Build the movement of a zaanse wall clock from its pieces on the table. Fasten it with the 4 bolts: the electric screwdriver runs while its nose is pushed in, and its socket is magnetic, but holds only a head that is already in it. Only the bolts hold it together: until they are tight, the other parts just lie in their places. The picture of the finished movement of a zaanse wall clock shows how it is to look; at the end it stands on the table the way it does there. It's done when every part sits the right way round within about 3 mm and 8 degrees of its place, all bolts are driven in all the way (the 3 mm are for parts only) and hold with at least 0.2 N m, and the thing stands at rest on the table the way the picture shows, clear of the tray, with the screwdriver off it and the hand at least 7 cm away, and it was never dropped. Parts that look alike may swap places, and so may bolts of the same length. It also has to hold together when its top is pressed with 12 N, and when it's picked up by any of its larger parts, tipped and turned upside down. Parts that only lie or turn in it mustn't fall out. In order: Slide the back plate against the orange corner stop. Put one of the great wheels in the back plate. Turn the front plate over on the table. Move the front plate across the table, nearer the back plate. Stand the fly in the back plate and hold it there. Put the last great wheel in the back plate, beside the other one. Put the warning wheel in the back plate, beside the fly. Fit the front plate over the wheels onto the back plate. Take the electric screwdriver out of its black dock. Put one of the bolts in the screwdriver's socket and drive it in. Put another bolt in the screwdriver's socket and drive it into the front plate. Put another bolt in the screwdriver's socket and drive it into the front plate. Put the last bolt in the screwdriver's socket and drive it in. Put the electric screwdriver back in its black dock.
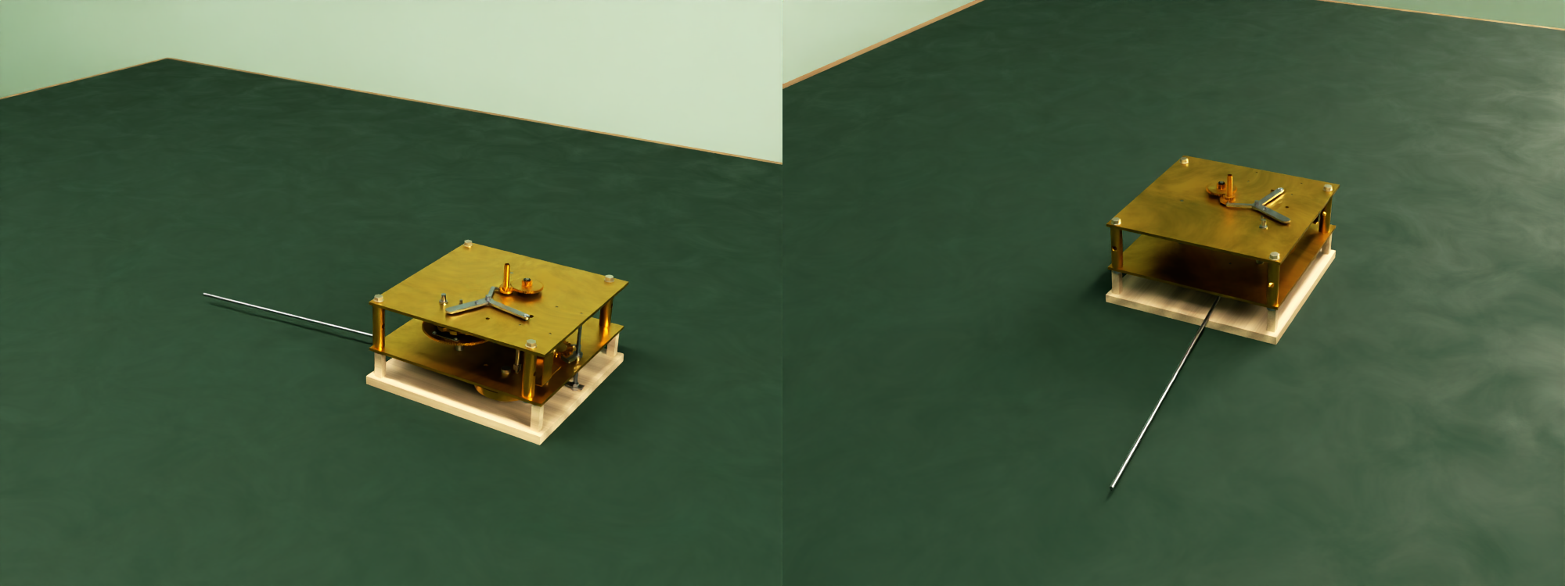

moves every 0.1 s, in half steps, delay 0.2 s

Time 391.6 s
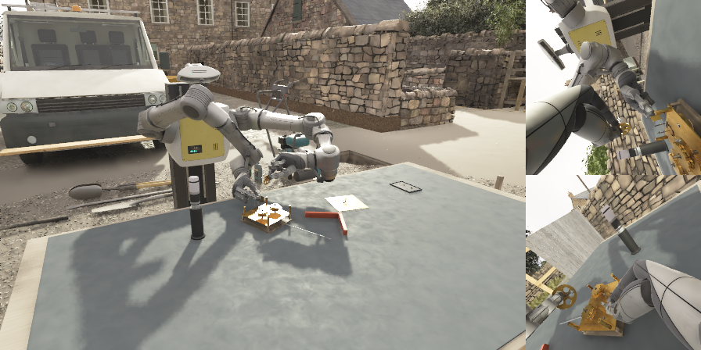C519 R493621529571532437431516429000t517542633i518554635m507549568r489547560e439535558 L504598532425530441565517426000t517456634i518443635m507451568r489453560e559572625

Rt505509497 L431526456
Rt505509497 L440524460
Rt505509497 L454518469
R499500502t505509497 L467516480
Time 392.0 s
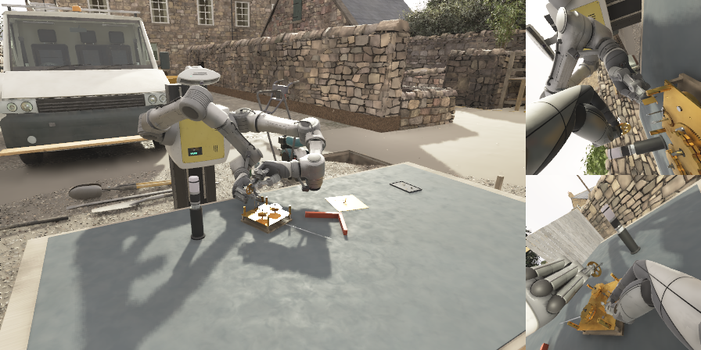C519 R493621529571532437431516429000t517542633i518554635m507549568r489547560e438536558 L489603522425530441565518426000t517456634i518443635m507451568r489453560e552576614

Rt505509497 L481508489
Rt505509497 L491502496
Rt505509497
Rt505509497
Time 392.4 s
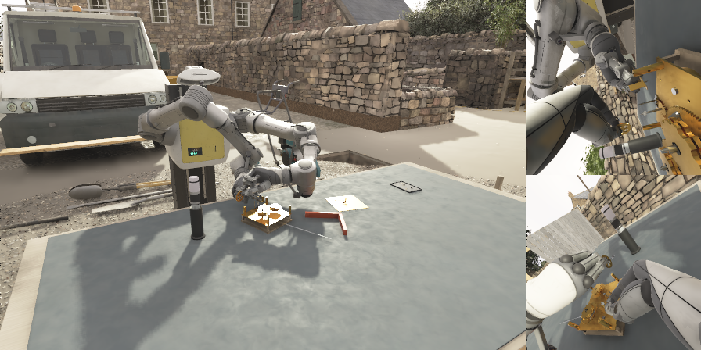C519 R493621529571532437431516429000t517542633i518554635m507549568r489547560e438536558 L481606516425530441565518426000t517456634i518443635m507451568r489453560e548579609

Rt505509497
Rt505509497
Rt505509497
Rt505509497
Rt505509497
Rt505509497
Rt505509497
Rt505509497
Rt505509497
Rt505509497
Rt505509497
Rt505509497
Rt505509497
Rt505509497
Rt505509497
Rt505509497
Rt505509497
Rt505509497
Rt505509497
Rt505509497
Rt505509497
Rt505509497
Rt505509497
Rt505509497
Rt505509497
Rt505509497
Rt505509497
Rt505509497
Rt505509498
Rt505509498
Rt505509497
Rt505509497
Rt505509497
Rt505508497
Rt505508497
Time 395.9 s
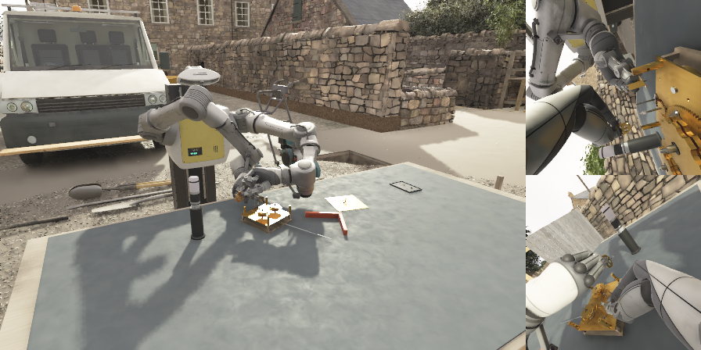C519 R493621529571532437431516429000t517542633i518554635m507549568r489547560e438536558 L481607516425530441566517427000t517456634i518443635m507451568r489453560e548579609

Rt505508497
Rt505509497
Rt505509497
Rt505509497
Rt505509497
Rt505509497
Rt505509497
Rt505509497
Rt505509497
Rt505509497
Rt505509497
Rt505509497
Rt505509497
Rt505509497
Rt505509497
Rt505509497
Rt505509497
Rt505509497
Rt505509497
Rt505509497
Rt505509497
Rt505509497
Rt505509497
Rt505509497
Rt505509497 Lt501490497
Rt505509497
Rt505509497
Rt505509497
Rt505509497
Rt505509497
Rt505509497
Rt505509497
Rt505509497
Rt505509497
Rt505509497
Rt505509497
Rt505509497
Rt505509497
Rt505509497
Rt505509497
Rt505509497
Rt505509497
Rt505509497
Rt505509497
Rt505509497
Rt505509497
Rt505509497
Rt505509497
R499500502497502501500t505509497
R500502500495506504500t505509497
R504504501492508504500t505509497
R506508502489510505500t505509497
R506510502489510505500t505509497
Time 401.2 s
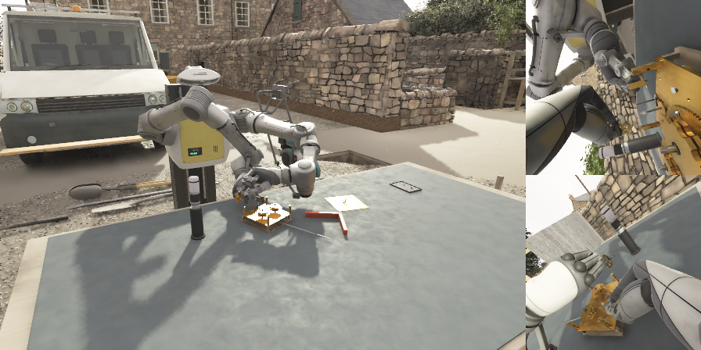C519 R493621529570531435429513431000t517542633i518554635m507549568r489547560e439537559 L481607516425530441566517427000t518456634i518443635m507451568r489453560e548579609

R502508501t505509497
R497504501t505509497
Rt505509497
Rt505509497
